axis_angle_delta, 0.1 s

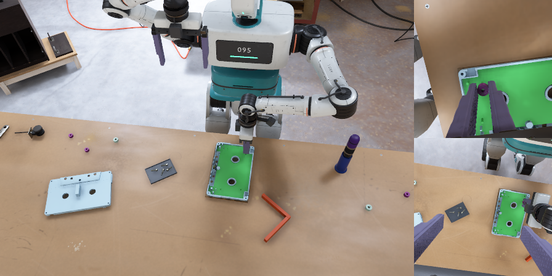R 329 -175 486, 0 0 -100, 0 100 0, 128. L 338 39 64, 0 1 -100, 100 -1 0, 18. Base. Camera 1151 72 1210, -59 -14 -80, -16 99 -5

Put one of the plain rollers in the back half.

right position: 0.0 0.0 0.0
left position: -0.1 0.0 -1.3; rotation: -0.82 0.04 -0.58 0.9; gripper: 0.0
base: 0.0 0.0 0.0
